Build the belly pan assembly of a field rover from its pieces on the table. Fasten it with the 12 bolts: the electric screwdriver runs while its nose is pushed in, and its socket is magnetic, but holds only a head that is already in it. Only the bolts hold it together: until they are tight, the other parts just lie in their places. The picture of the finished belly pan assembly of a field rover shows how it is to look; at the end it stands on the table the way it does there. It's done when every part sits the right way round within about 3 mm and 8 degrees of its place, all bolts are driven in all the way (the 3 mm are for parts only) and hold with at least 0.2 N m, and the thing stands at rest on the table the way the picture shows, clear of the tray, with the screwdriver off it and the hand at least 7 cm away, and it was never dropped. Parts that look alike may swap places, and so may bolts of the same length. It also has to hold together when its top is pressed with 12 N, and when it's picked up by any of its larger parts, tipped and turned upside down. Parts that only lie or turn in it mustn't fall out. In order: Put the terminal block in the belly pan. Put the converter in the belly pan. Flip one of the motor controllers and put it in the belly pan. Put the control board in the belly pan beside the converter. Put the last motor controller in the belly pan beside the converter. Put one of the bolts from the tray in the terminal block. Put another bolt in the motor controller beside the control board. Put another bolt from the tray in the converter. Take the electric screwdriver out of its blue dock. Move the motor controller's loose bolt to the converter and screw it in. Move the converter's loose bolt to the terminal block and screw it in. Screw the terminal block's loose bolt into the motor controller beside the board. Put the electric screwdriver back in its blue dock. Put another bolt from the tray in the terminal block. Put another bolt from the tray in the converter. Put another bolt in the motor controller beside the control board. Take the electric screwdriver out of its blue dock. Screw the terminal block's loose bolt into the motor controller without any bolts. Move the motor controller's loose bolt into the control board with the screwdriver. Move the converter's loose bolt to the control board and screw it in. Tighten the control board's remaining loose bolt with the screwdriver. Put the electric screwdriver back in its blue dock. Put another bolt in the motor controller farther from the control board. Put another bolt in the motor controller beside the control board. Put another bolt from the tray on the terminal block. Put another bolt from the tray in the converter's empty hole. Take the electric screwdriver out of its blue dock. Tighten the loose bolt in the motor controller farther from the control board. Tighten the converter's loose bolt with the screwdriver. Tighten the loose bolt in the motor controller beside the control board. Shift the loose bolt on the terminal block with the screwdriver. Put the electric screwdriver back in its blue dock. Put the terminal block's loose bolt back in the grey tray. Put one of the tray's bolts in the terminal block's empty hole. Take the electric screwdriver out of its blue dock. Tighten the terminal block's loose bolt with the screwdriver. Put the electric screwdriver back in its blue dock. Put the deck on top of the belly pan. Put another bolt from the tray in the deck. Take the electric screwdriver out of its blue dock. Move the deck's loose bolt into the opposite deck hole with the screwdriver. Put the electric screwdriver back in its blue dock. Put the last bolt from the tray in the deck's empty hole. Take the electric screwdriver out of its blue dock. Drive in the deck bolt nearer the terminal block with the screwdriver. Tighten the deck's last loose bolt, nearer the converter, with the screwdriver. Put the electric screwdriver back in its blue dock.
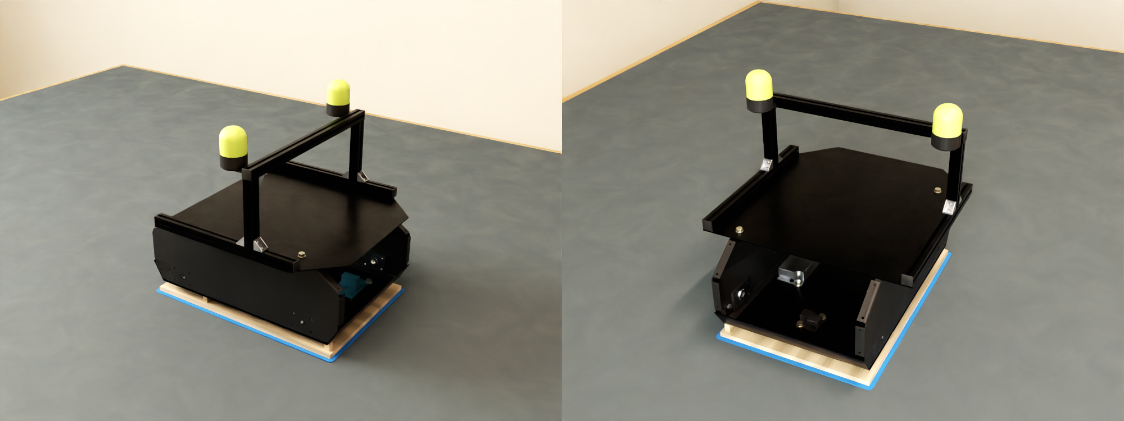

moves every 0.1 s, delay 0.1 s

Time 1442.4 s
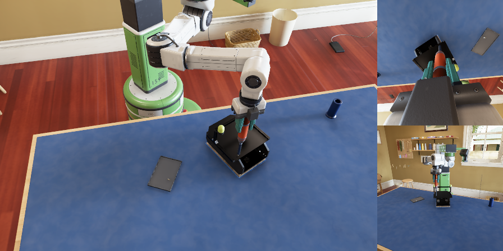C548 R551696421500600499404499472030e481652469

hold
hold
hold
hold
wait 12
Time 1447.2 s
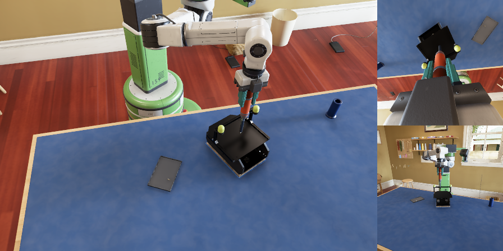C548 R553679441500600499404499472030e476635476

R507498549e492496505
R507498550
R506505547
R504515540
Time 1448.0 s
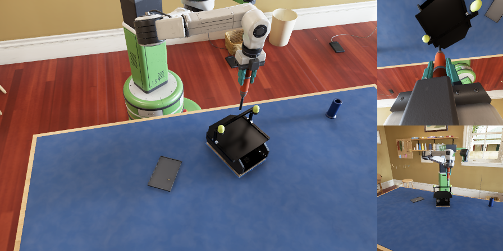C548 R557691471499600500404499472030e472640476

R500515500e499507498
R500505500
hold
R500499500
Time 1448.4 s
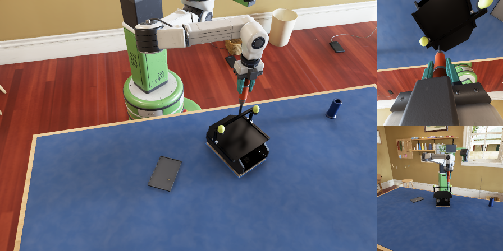C548 R557697471499600500404499472030e472642475

hold
hold
hold
hold
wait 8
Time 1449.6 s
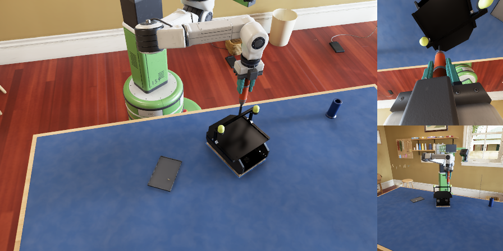C548 R557697471499600500404499472030e472642475

hold
hold
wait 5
R502500497
R506503491500501499500
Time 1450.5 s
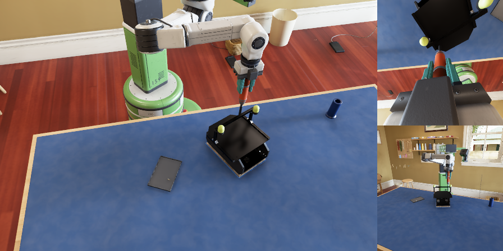C548 R557697470499600500404499472030e472642475

R506505491
R503506496
R501504499
R500503500
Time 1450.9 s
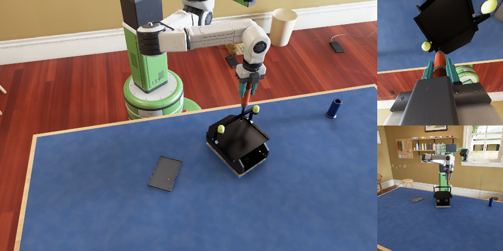C548 R559700468500600500404500473030e473644474

R500501500
R500500500
R500500500
hold
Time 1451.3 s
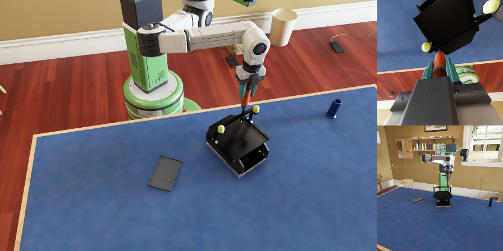C548 R559701468500600500404500473030e473645474

hold
hold
hold
hold
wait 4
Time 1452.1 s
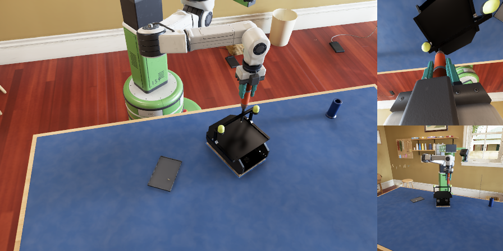C548 R559701468500600500404500473030e473645474

hold
hold
hold
hold
hold
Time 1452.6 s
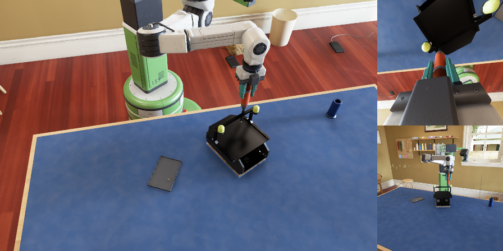C548 R559701468500600500404500473030e473645474

hold
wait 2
R500497500
R500493500
R498492502
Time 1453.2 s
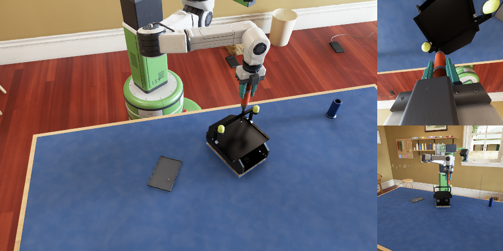C548 R559700468500600500404500473030e473644474

R496493505
R495497507
R495501507
R497503505501500500500
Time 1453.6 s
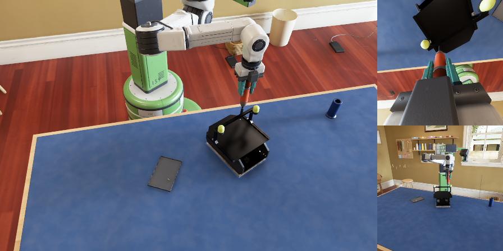C548 R557699470500600500404500473030e471644475

R499503502
R500503501
R500502500e499498501
R500501500
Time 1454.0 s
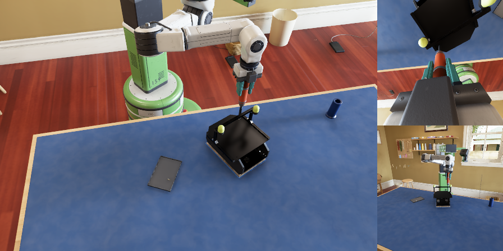C548 R557700471500600501404501473030e471644475

hold
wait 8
R500499500
R500500500
hold
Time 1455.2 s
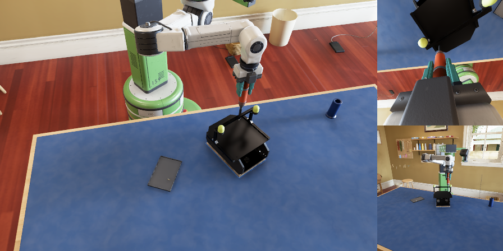C548 R557701470500600501404501473030e471644475

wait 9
R499500500
hold
R500500501
hold
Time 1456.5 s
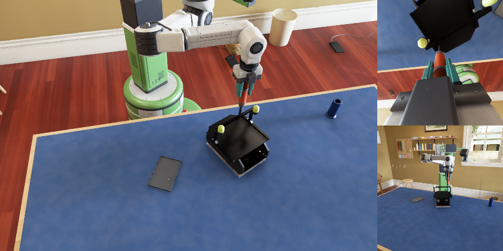C548 R557701470500600501404501473030e471645475

R500500501
hold
hold
hold
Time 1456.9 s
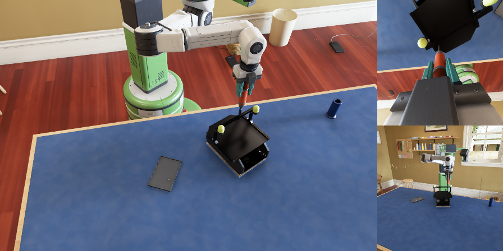C548 R557702471500600500404501473030e471645475

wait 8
R500501500
R499502500
R499503500
R500504501
hold
hold
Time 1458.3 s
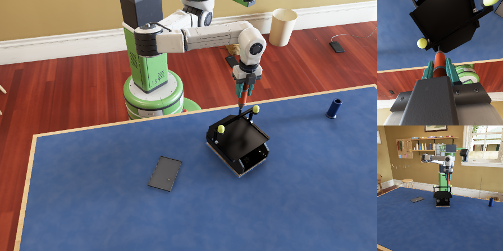C548 R557702471500600500404500473030e471645475

hold
hold
hold
hold
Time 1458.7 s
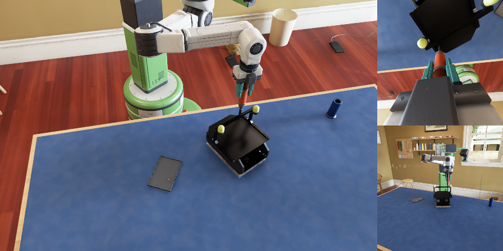C548 R557702471500600500404500473030e471645475

hold
R499502500
hold
hold
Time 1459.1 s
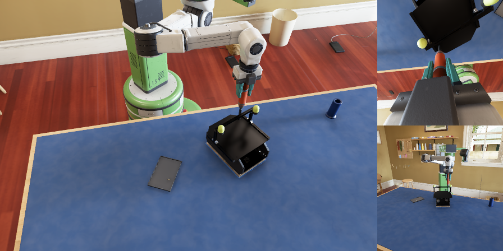C548 R557703470501600501404501473030e470645475

hold
hold
R500500501
R500499501
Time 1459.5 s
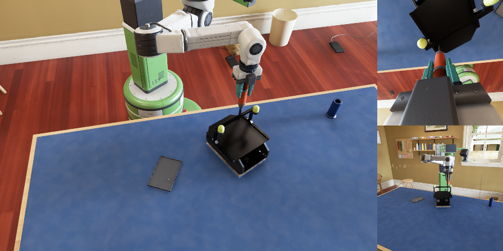C548 R557703470501600501404501473030e470645475

R500499501
R500499500
hold
hold
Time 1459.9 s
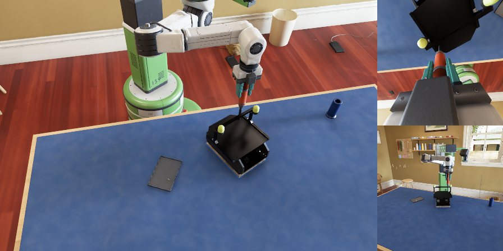C548 R557702470500600501404501473030e471645475

hold
hold
hold
hold
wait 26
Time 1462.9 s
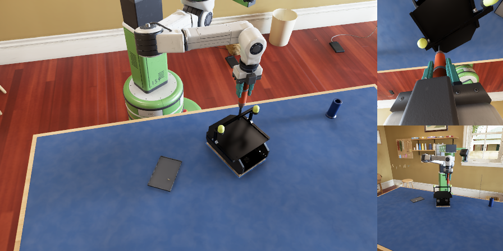C548 R557702470500600501404501473030e471645475

hold
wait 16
R500498501
R500493501
R501487501
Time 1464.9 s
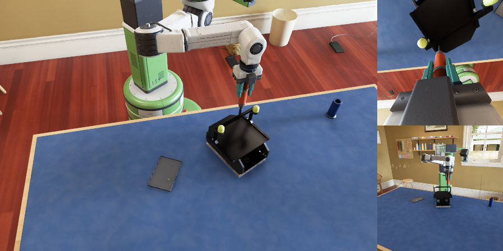C548 R557702471500600500404500473030e471645475

R504480501500499500500
R510478502500497500500
R526484507500494500500
R542492511500490500500e541492485
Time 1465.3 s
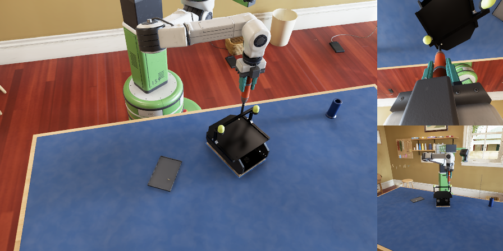C548 R560694471500600501405501470030e473641475

R550497513500488500500
R552497513500487500500
R553498513500487500500
R553499513499487499500e554499493
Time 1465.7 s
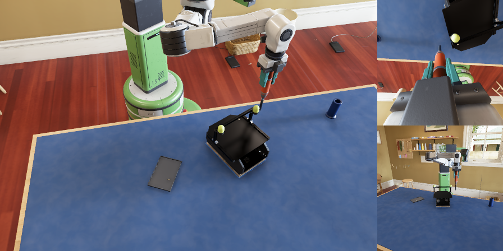C548 R582693477500600501412500453030e493639468

R553499513499488499500
R552498514500488500500
R552498514500487500500
R552498514500487499500e552502506
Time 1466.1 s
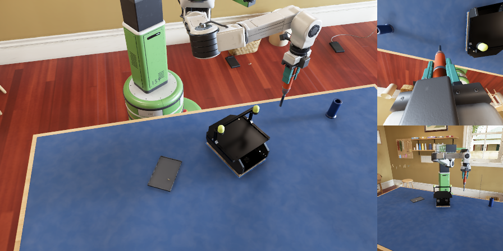C548 R604693483499600501422500438030e517640466

R552498514500488499500
R552497514500488499500
R553497514499487500500
R554496513499487500500e553502521
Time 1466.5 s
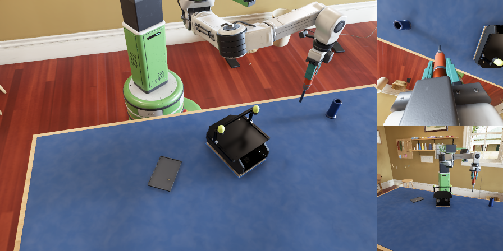C548 R630693490499600501437500422030e546642472

R554496514500487499500
R554497513500488499500
R553498513500488499500e549505533
R551498513499487499500
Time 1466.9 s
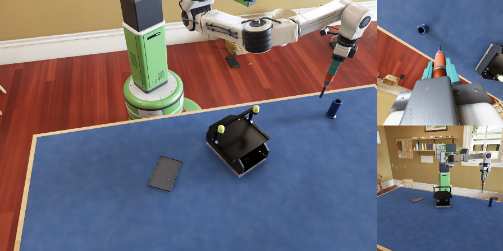C548 R653692496499600501452501412030e568644485

R549500512499488499500
R546505511500489500500
R531514507500493500500
R514520502499496499500
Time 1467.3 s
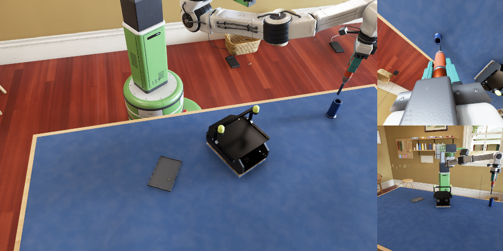C548 R671695501499600501466501406030e586649502

R504515498
hold
hold
hold
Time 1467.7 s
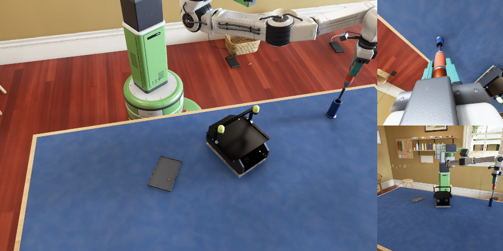C548 R672699500500600500468500405030e587651502

hold
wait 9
R498500501e498497498
R493507504
R488516507
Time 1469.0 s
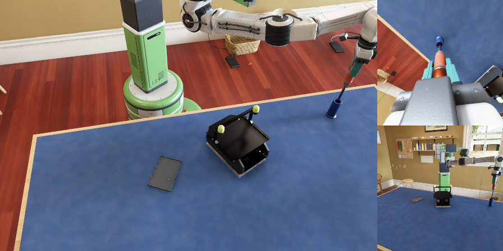C548 R672700501500600500468500405030e586651502

R490526506
R494531503e494515490
R496537502
R498548502
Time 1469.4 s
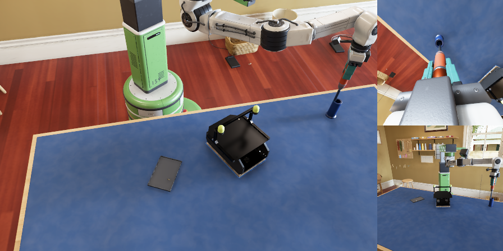C548 R668705502500600498468498405030e582653496

R502501499500500500500
hold
hold
hold
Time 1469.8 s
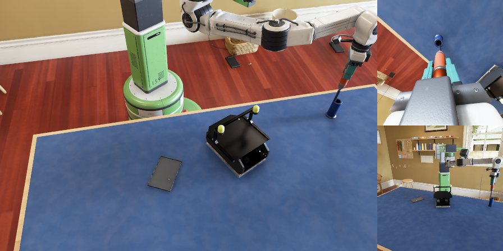C548 R668704502500600498467498405030e583653496

R501502501
R501502501
R501501500
R500501500
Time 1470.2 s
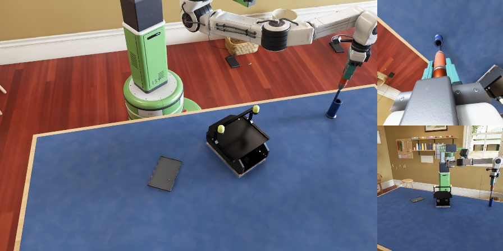C548 R668704502500600498468498405030e583653496

hold
hold
hold
hold
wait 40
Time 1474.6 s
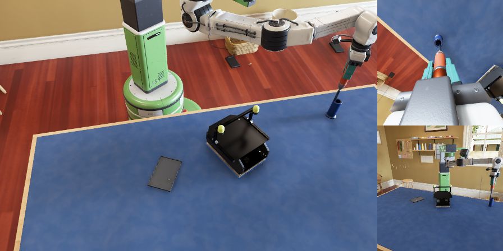C548 R668704502500600498468498405030e582653496

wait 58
R501499500
R501494500
R502491500
R504488499501500500500
R508490498
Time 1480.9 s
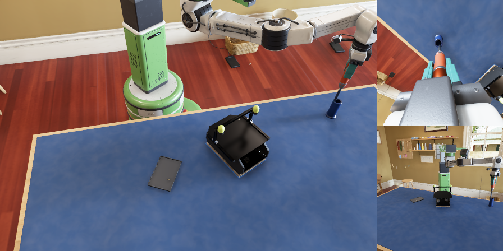C548 R669702502500600498468499405030e583652498

R511493496501500500500
R508495497501500500500
hold
hold
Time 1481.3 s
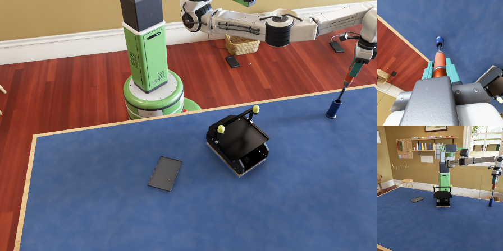C548 R672699500500600500468500405030e587651502

R500499500
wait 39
R500498500
hold
hold
hold
hold
hold
hold
hold
hold
hold
hold
hold
hold
R499506500
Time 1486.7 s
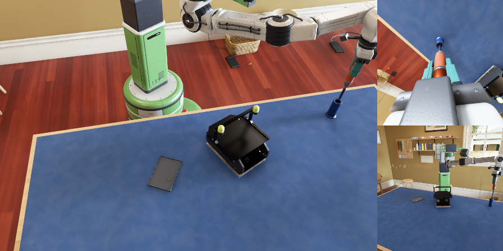C548 R672699500500600500467500405030e587651502

R499516500e497506494
R498524500
R499525501
R499527500
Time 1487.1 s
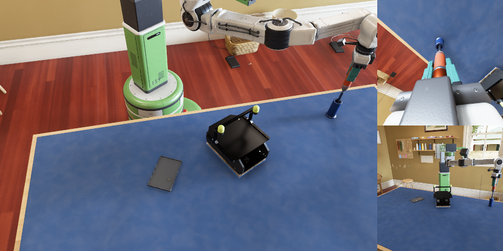C548 R672709500500600500467500405030e586656500

R500525499
R499523500e499511497
R500519501
R500511501
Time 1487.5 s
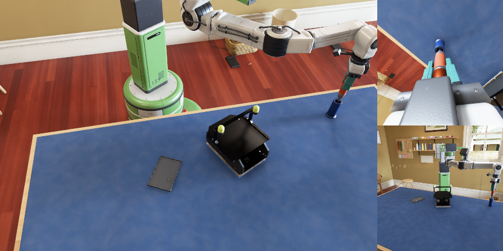C548 R672718500500600500467500405030e586661499

hold
hold
hold
hold
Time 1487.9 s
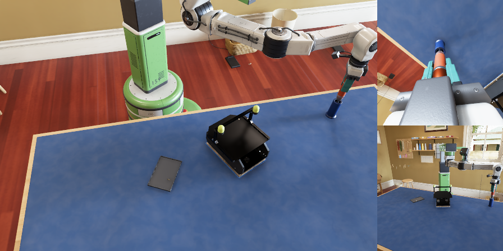C548 R672720500500600500467500405030e586662499

hold
R500500500
R500502500
R500503500
R500503499
R499503499
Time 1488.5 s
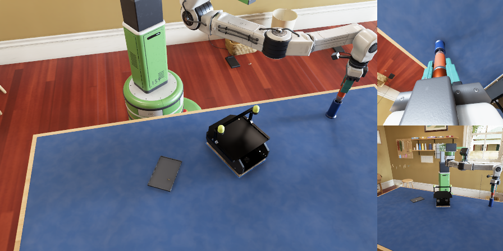C548 R672722500500600500467500405030e586663499

R499504500
R500504500
R500504501
R500504500
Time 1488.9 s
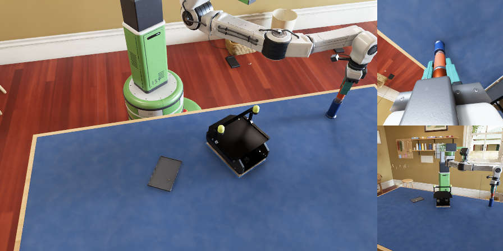C548 R672724500500600500467500405030e586664499

R499504500
R499502500
hold
hold
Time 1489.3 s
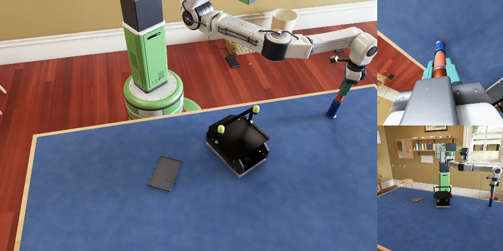C548 R672725500500600501467501405030e586665499

hold
hold
R500500499499500500520
R500501499
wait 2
R500501500500500500500
hold
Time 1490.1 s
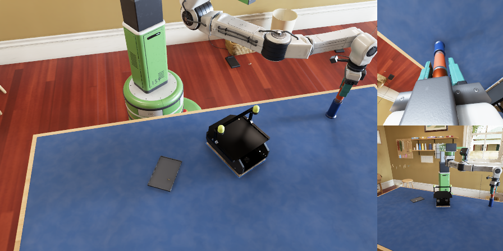C548 R672725500500600500467500405050e586665499

hold
hold
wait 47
R500491501
R500478501
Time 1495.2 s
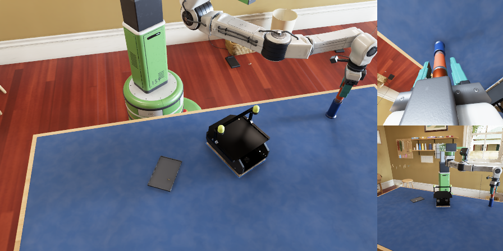C548 R672724500500600500467500405050e586665499

R501463500
R500454500e502473504
R499449500
R498448501
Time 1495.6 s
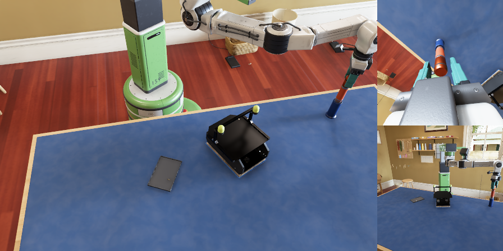C548 R672709500501600500467500405050e586658499

R491454499500504499500
R479463493500510497500e475478475
R465478486500515494500
R455492484501519493460
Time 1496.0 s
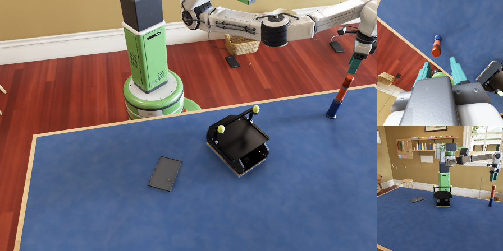C548 R666691498504600500458501409050e581647496

R451501483502521493500e440500453
R451502483502521492500
R452500482503521492500
R452499481504521492500e439504473
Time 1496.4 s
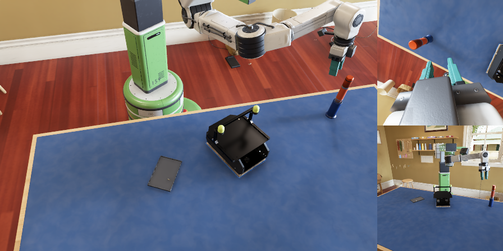C548 R646690491516599498434509425033e557646476

R452500482505521492500
R452501483505521492500
R453501482505521492500e438509486
R454501481506521492500
